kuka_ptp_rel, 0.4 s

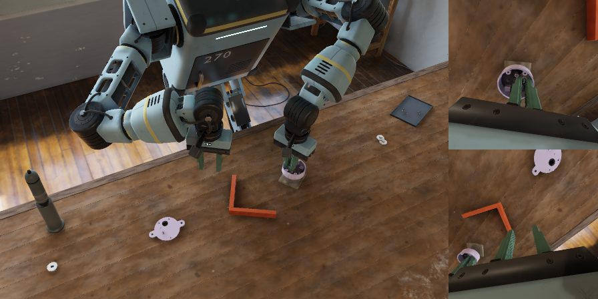R joints 93 49 -58 119 80 -108 -81, 447 -234 892, 0 0 -100, -57 -82 0, 36. L joints 139 3 -130 92 -65 53 8, 485 8 814, -2 -1 -100, -90 -43 2, 9. Torso joints 371. Base. Camera 1136 -537 1727, -62 31 -72, 44 90 1

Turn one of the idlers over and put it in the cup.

L: PTP_REL {A1 -0.55, A2 0.39, A3 0.63, A4 -0.33, A5 -0.79, A6 0.63, A7 -4.61}
L: GRIP(23.6)
